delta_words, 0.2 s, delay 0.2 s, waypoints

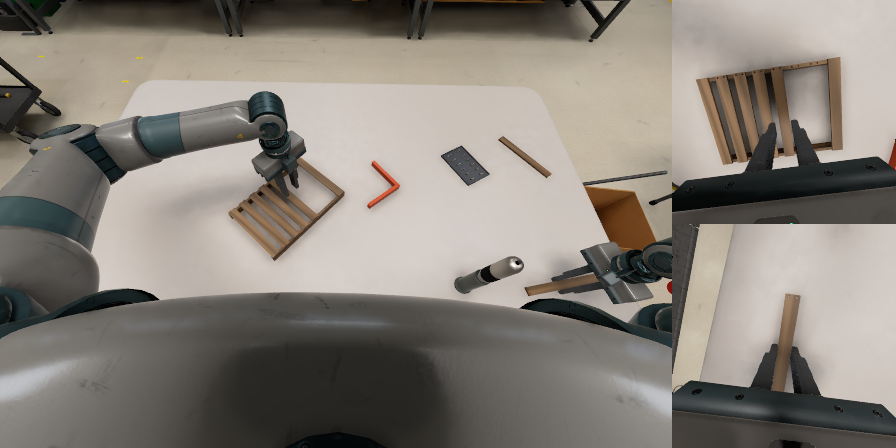R 633 695 132, 0 100 -1, -18 1 98, 24. L -137 612 400, 0 100 0, 68 0 73, 28. Base. Camera 707, 0 91 42, 100 0 0

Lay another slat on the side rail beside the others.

R left 2 up 37 away 3 tipaway 0 close 2 L left 32 up 22 near 7 tipaway 0 B500500500
